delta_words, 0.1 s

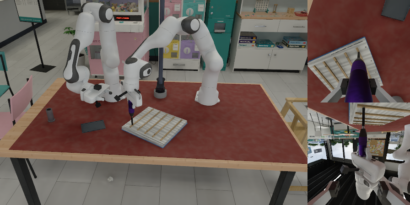R -291 761 1351, 91 9 -41, 41 0 91, 70. L -134 794 1303, -4 100 -2, -53 0 85, 35. Camera 973, 0 51 86, 100 0 0

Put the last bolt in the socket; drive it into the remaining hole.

R right 0 L down 6 away 1 tipaway 0 close 10
